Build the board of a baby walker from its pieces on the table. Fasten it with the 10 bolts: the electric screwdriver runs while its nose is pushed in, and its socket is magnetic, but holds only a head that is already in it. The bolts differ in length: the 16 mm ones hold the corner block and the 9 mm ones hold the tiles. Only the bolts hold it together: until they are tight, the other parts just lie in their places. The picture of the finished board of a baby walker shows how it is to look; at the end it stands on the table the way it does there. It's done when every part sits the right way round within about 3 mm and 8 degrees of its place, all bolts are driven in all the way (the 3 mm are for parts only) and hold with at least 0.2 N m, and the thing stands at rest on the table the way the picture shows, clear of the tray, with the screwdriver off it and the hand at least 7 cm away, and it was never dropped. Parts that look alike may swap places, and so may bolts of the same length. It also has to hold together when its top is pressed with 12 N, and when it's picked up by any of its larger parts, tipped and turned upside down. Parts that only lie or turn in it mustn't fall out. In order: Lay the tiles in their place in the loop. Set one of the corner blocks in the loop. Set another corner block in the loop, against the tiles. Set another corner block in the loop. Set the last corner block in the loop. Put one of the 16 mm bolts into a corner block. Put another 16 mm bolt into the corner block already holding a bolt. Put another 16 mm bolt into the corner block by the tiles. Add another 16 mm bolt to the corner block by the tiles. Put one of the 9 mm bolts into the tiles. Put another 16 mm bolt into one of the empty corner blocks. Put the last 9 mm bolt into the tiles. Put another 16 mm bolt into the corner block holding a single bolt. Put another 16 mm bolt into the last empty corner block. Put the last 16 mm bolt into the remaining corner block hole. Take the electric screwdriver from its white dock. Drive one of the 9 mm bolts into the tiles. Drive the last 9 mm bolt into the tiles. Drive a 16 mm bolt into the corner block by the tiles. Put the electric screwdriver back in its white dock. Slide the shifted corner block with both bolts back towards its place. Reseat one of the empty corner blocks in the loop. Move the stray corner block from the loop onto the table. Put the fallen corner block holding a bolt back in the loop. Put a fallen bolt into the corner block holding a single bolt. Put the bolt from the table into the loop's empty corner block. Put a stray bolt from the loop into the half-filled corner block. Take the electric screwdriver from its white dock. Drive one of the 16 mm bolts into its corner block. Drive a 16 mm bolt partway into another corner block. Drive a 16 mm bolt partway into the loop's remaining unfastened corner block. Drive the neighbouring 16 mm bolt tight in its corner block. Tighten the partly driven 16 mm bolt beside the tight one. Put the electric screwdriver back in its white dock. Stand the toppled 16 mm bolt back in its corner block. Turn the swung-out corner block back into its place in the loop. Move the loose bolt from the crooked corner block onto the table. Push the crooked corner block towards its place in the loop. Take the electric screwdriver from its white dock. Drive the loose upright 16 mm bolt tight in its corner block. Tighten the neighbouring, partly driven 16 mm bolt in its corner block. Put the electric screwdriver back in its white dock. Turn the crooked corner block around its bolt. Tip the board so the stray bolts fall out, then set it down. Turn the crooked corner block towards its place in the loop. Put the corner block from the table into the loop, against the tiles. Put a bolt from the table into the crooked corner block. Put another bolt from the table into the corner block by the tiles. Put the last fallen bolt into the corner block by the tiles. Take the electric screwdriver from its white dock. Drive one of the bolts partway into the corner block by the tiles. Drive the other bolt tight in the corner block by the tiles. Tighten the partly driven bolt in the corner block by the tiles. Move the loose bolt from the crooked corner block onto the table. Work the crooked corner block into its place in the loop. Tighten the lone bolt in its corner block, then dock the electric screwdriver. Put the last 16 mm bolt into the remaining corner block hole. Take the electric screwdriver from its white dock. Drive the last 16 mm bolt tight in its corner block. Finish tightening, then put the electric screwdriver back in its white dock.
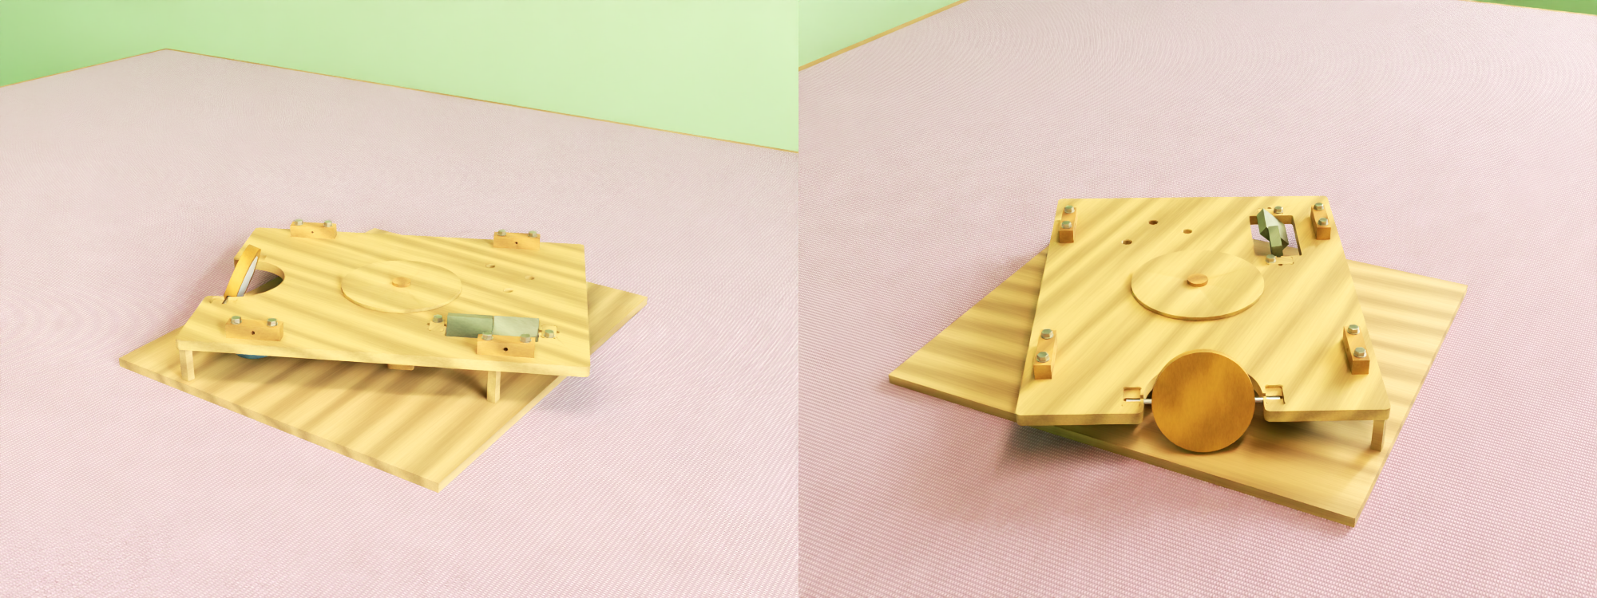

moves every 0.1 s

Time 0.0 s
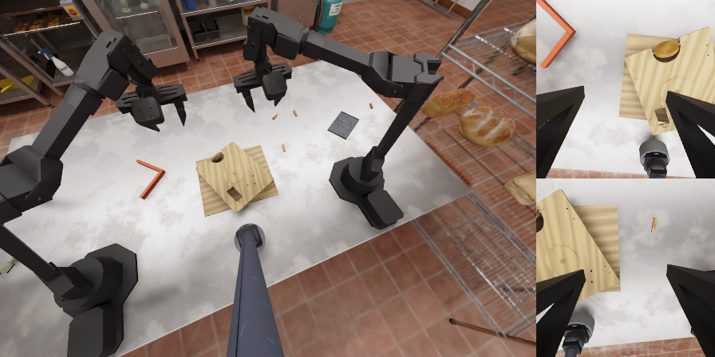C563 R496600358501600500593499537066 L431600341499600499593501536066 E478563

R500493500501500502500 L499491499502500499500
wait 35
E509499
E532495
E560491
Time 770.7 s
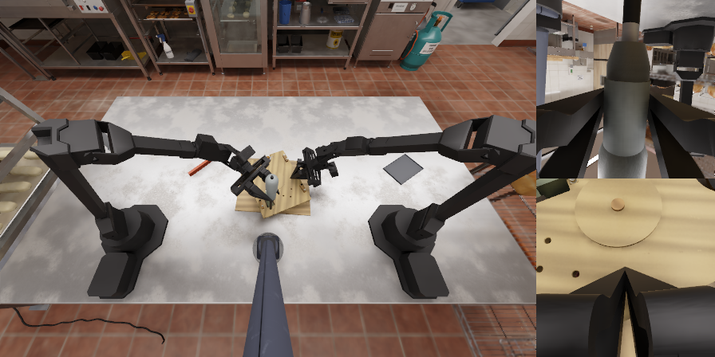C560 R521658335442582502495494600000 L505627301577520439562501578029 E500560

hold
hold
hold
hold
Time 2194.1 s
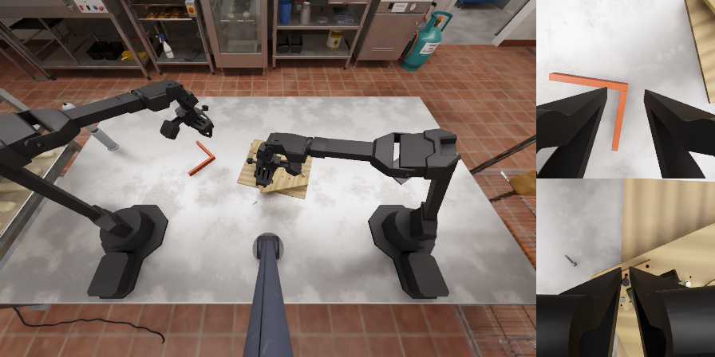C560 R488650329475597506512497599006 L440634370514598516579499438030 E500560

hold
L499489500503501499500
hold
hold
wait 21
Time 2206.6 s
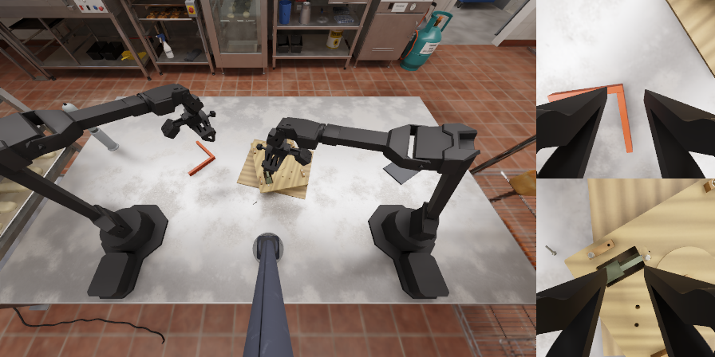C560 R498643340476597508524498597030 L445636366513598514554505416030 E500560

R549475543502515502500 L519499493503523502500
R549476540502515502500 L520499493504523502500
R549476537502516502500 L520498493504524502500
R551477535501516502500 L520498492504524502500
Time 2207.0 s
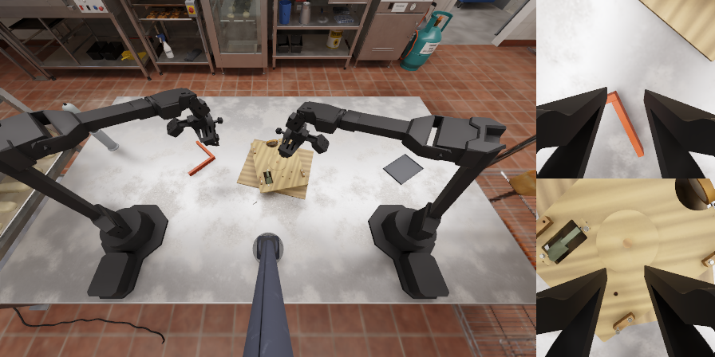C560 R514640353479597512540497592030 L450637363513598513530508405030 E500560

R553479532501516502500 L519498492503524501500
R555480529501516502500 L519498491503523501500
R556481527501516501500 L518498491503523501500
R557482524502516501500 L519498490503523501500
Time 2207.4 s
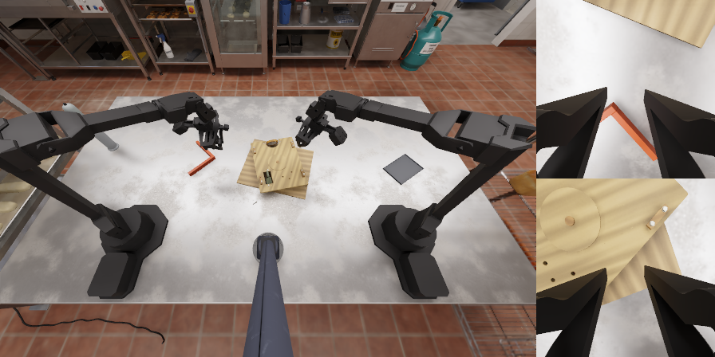C560 R531637363482597515555498583030 L454639359513599511503511401030 E500560

R558482521502516501500 L519498489503524501482
R556483517502515501500 L519498489503523501500
R551484513502514502500 L518499489503523501500
R541486509502512501500 L518499489503523501500
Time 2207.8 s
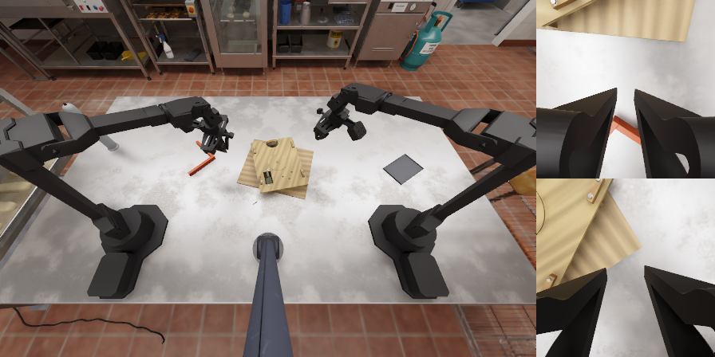C560 R549635369485597517569498573030 L459640355512599509476512404012 E500560

R530487506502509501500 L518499489503524501500
R518487503 L518499489503524501500
R510488501 L518499488503524501500
R505489500502501502500 L517499488503523501500
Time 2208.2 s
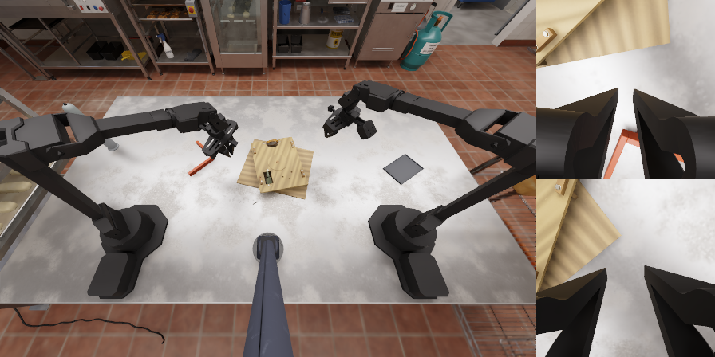C560 R556635371487598518574497567030 L464642351512599508451512414012 E500560

L516498488503523501500
L515498488503524501500
L516498487503524501500
L516499487503524501500
